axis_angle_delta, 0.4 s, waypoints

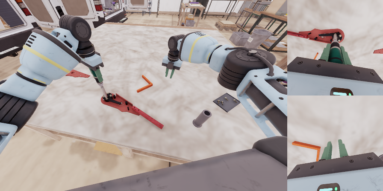R 696 -274 95, 0 0 -100, -62 -79 0, 22. L 623 145 192, 0 0 -100, 74 67 0, 30. Base. Head -10 49. Camera 207 -13 497, 64 -12 -76, -18 -98 0

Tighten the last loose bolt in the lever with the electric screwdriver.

right position: 0.0 0.0 -0.1
left position: -0.3 0.2 -0.5; rotation: 0.12 0.97 -0.19 0.2; gripper: 0.0
base: 0.0 0.0 0.0
